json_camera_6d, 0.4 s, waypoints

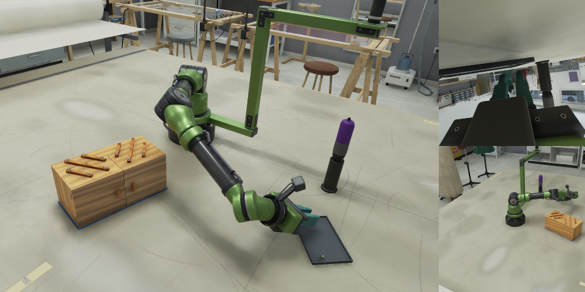R 223 175 822, 76 23 61, -46 -47 75, 17. Camera 1348, 6 -86 -51
{"arm": {"position": [0.223, 0.175, 0.822], "rotation": [-0.457, 0.852, 0.256, -0.459, -0.472, 0.753], "gripper": 0.017}}

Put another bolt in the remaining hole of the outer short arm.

{"arm": {"position": [0.223, 0.178, 0.826], "rotation": [-0.453, 0.856, 0.250, -0.474, -0.469, 0.745], "gripper": 0.012}}
